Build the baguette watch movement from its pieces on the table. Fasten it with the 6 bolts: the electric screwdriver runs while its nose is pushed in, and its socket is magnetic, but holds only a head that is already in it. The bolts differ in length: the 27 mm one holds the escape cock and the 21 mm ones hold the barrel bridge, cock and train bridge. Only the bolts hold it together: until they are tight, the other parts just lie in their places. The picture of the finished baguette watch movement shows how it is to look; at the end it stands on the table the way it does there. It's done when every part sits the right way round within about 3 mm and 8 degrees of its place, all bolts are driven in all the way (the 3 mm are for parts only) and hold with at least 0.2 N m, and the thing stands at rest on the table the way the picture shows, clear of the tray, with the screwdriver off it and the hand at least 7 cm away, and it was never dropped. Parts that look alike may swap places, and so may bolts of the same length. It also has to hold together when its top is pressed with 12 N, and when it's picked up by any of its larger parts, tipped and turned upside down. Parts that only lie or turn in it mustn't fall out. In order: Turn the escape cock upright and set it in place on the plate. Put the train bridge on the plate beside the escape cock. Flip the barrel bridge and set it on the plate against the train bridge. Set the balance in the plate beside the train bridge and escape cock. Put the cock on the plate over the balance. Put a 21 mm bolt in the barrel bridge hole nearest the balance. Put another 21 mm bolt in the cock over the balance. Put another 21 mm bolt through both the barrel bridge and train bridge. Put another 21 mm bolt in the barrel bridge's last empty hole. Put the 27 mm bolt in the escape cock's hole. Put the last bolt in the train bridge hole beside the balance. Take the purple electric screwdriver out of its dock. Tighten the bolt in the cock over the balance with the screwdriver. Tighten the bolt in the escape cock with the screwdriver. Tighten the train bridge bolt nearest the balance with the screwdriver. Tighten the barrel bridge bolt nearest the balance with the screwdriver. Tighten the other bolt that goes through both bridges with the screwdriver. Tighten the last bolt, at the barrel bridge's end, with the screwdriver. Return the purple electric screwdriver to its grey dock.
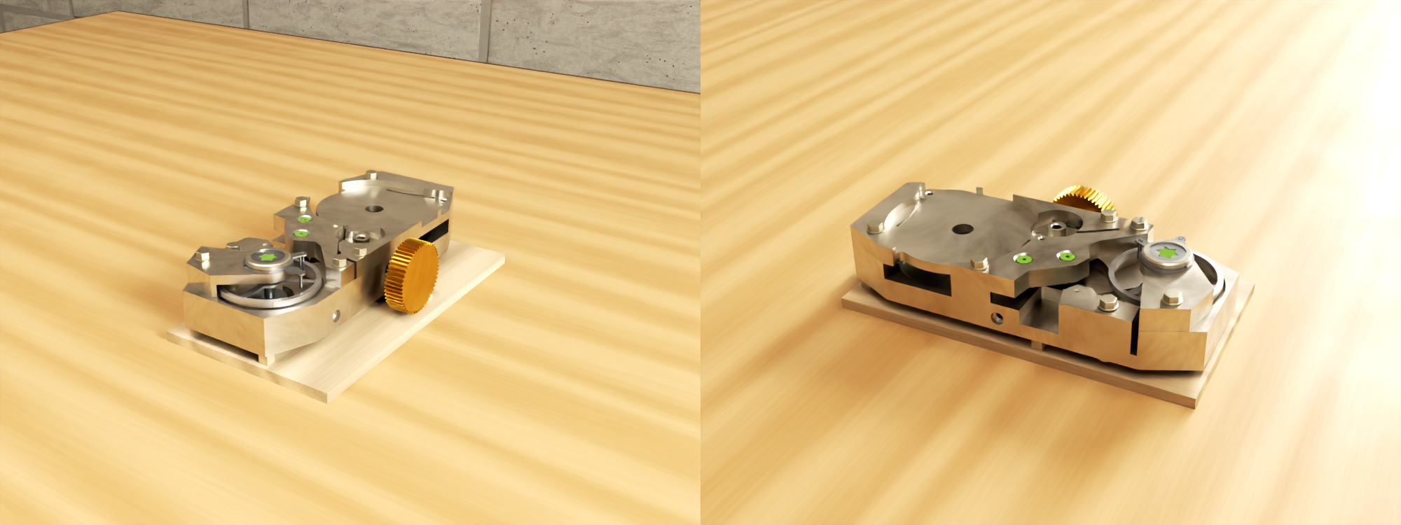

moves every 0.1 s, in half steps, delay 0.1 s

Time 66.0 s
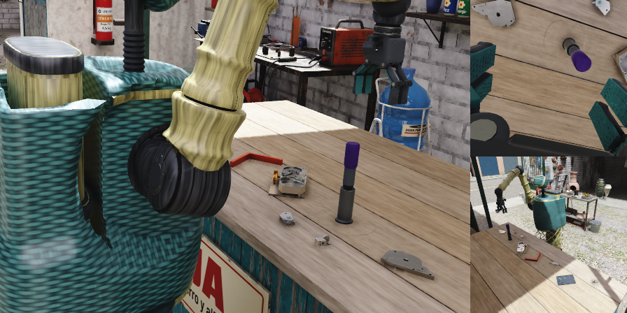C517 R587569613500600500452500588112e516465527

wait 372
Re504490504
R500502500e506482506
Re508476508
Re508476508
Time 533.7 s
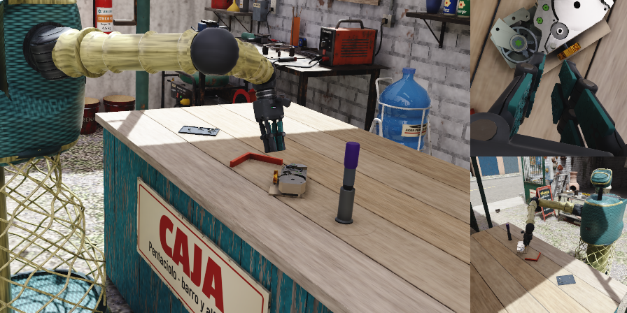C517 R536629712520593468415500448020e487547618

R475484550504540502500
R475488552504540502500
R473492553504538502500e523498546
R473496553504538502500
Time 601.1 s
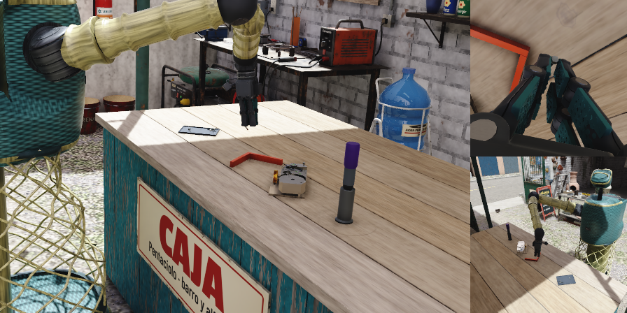C517 R521626769511599495538500592008e499522663

R550500409506474526500e486546406
R550498409506474526500
R550500409504474526500e487540436
R550500409502476526500
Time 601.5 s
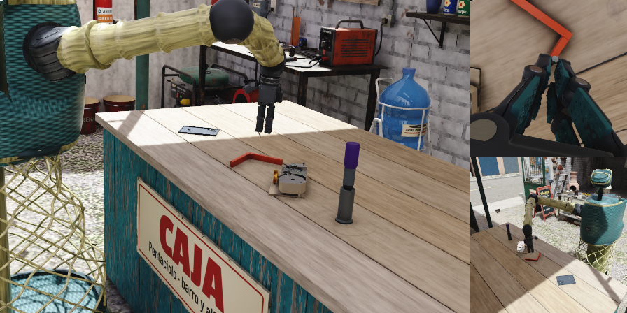C517 R532626750492600502520500598008e496531642

R548500411500476526500e493530466
R548500411500474526500
R548500411498474526500e500524490
R548500407496474526500
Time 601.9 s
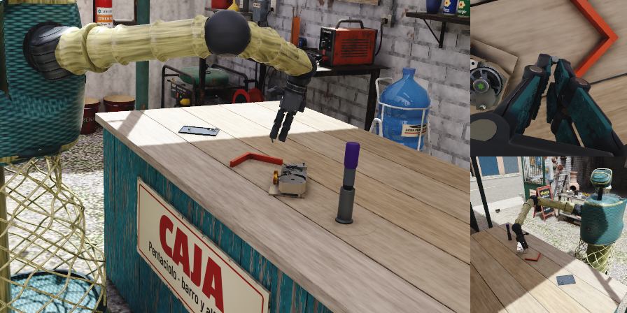C517 R543626730472596501502500600008e494538633

R550500407494474526500
R550502409494474524500e512518522
R550508413492474524500
R550514411490474524500
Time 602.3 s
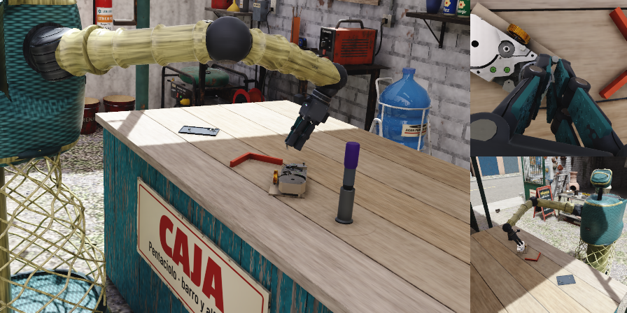C517 R553627710455589493483499599008e495542634

R547526421490476522500e523528544
R537544435492480518500e523524550
R523550460494486510500
R512542484494492504500
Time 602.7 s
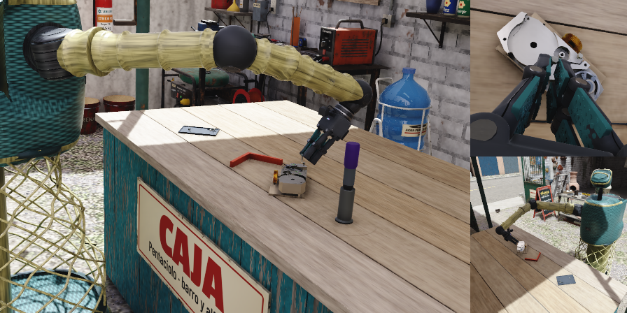C517 R563632692442579481467499594008e500548643

R502524498
hold
R498500502500500498500
hold
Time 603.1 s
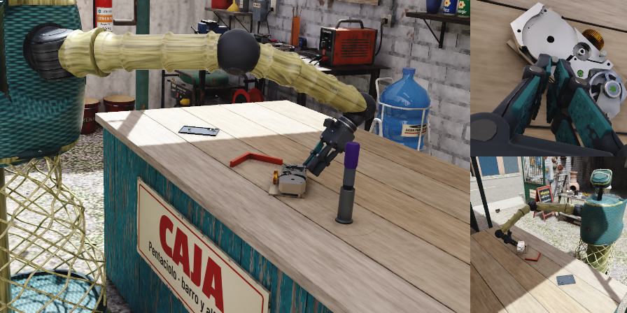C517 R565639690441578477464500593008e501550647

hold
hold
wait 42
R500502500
R500504502
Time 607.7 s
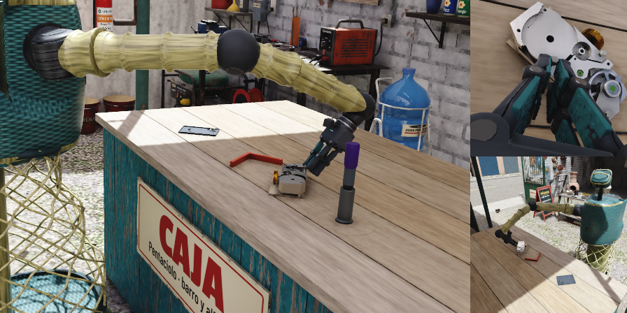C517 R565639690442578477464500593008e501550646

R500506502
R498506502
R498504500
R498502500
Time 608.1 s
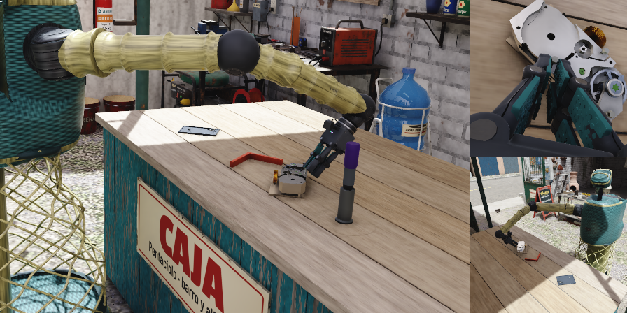C517 R565640690442578477464500593008e501551647

hold
R500500500
R502502500
R500502504
